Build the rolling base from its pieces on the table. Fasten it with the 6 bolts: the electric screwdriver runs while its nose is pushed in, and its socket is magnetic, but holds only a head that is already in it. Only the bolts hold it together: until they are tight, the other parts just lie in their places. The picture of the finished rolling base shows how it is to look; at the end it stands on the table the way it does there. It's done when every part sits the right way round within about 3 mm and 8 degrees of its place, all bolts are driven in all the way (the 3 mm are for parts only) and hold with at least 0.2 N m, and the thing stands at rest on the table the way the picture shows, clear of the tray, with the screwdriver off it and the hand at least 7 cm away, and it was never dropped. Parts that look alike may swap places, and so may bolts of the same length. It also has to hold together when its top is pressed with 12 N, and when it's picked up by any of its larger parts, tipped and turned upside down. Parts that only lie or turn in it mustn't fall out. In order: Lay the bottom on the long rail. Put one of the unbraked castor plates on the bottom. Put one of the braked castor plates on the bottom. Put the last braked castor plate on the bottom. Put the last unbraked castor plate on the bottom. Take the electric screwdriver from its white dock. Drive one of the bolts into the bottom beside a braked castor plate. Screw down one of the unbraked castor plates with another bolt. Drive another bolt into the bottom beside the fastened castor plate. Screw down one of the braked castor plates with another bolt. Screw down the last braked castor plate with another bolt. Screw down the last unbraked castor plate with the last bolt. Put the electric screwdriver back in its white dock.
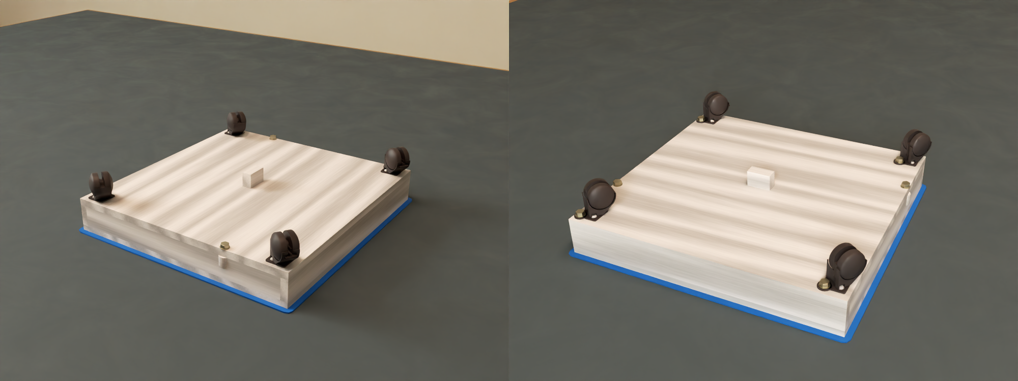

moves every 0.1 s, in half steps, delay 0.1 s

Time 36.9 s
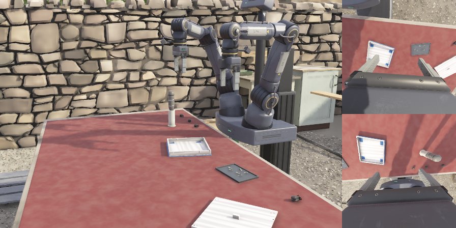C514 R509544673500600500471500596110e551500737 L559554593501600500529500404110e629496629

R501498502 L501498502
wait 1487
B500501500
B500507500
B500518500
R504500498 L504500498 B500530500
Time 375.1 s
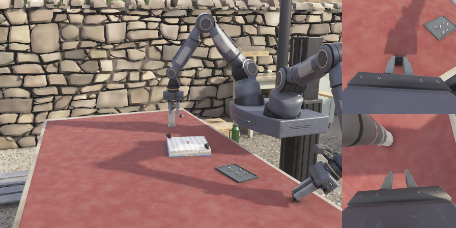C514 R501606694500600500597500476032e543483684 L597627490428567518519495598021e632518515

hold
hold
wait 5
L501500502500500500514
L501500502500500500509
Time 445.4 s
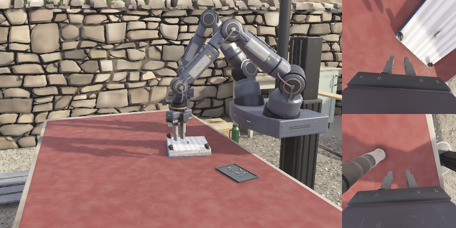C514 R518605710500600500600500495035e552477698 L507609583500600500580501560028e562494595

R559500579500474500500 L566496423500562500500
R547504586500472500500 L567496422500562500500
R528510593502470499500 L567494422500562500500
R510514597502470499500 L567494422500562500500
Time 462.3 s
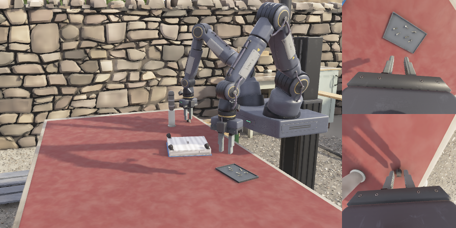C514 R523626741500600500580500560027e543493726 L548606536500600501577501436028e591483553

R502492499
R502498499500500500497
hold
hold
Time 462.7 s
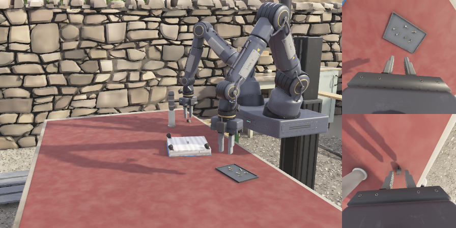C514 R523624741500600500580500560031e544491725 L548606536500600501577501436028e591483553

R500498500500500500507
hold
hold
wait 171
R503494501
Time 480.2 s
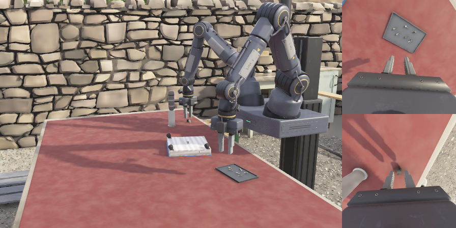C514 R523624741500600500580500560028e544491725 L548606536500600501577501436028e591483553

R503482501
R502476499
R502476499
R503484501
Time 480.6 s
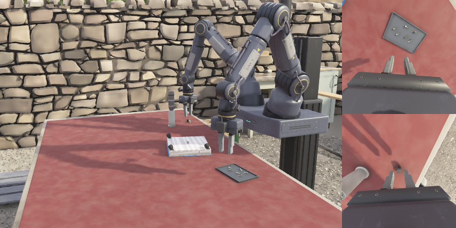C514 R523620741500600500580500560028e546489724 L548606536500600501577501436028e591483553

R502492499
hold
hold
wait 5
B498494500
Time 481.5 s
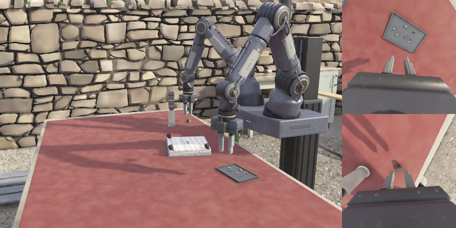C514 R523619741500600500580500560028e547488724 L548606536500600501577501436028e591483553

B494481500
B490467500
B487459500
B487460500
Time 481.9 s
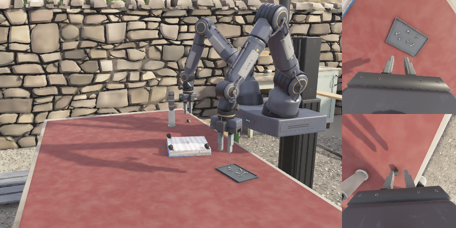C514 R523619748500600500580500560028e547488731 L548606544500600501577501436028e591483561

B491470500
B496485500
hold
hold
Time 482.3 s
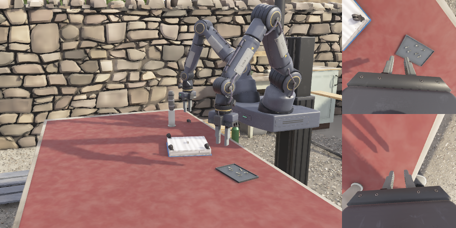C514 R523619763500600499580500560028e547488745 L548606558500600500577500436028e591483574

hold
hold
R502500504
hold
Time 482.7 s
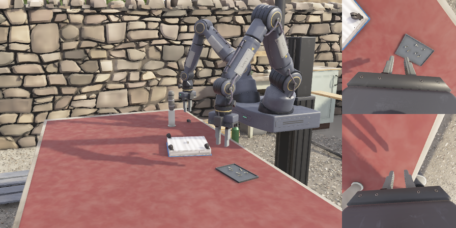C514 R523619762500600500580500560028e547488745 L548606557500600501577501436028e591483574

hold
hold
hold
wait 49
R502492499497490499500
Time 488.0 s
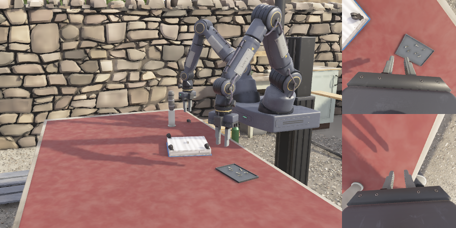C514 R523619762500600500580500560028e547488745 L548606557500600501577501436028e591483574

R501482497494476496500
R503468496491460495500
R504458494487444495500
R503458492482436495500
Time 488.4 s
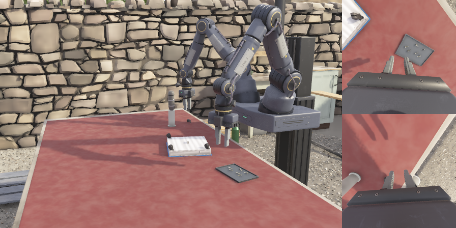C514 R523614762503600495565501576028e550486746 L548606557500600501577501436028e591483574

R502460490480432494500
R501470488479432497500
R500480487478434499500
R500488487475432503500
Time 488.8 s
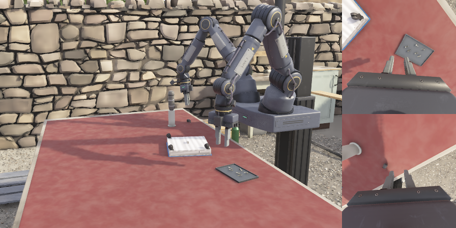C514 R523607759512598484521513597028e556484750 L548606557500600501577501436028e591483574

R500494485473434504500
R497496484474434506500
R497498484473436508500
R500498485471436509500
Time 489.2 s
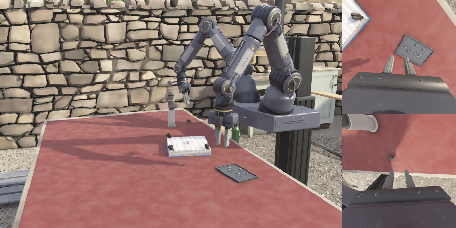C514 R522606756520594473472531591028e556487755 L548606557500600501577501436028e591483574

R500498485470436512500
R499496483468438513500
R499496483467440515500
R497496484466440518500
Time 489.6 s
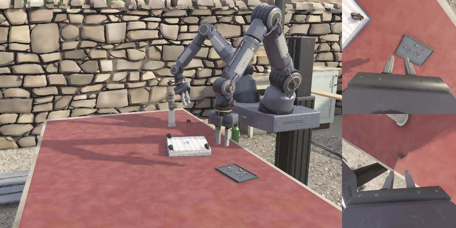C514 R522605753527589463433545559028e554492760 L548606557500600501577501436028e591483574

R499496483465440519500
R499500483465442519500
R500504485464444521500
R499514487462446522500
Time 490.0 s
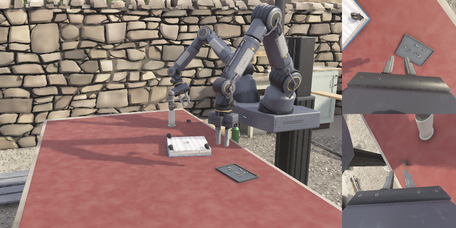C514 R521605749534582454411544511028e553498765 L548606557500600501577501436028e591483574

R499522489458446524500
R502534490459448526500
R503544492458450528500
R505550491462456527500
